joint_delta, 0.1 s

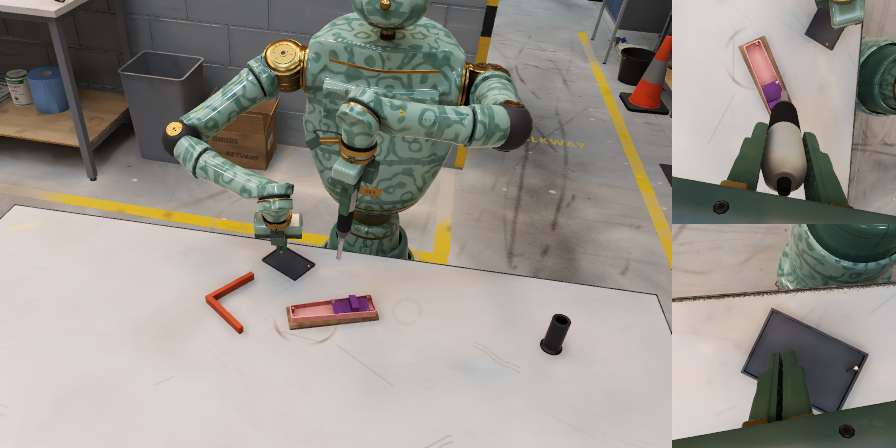R joints 65 47 -83 116 118 -114 -83, 326 -197 810, -35 -2 -94, -15 99 4, 2. L joints 109 9 -85 82 144 -116 9, 472 -23 1070, -9 -8 -99, -96 26 6, 30. Torso joints 296. Base. Camera 1409 75 1739, -79 -10 -61, -16 99 5

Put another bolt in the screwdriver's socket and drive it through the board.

R497479536539442521454498 L469541523498518505460470 B500500500
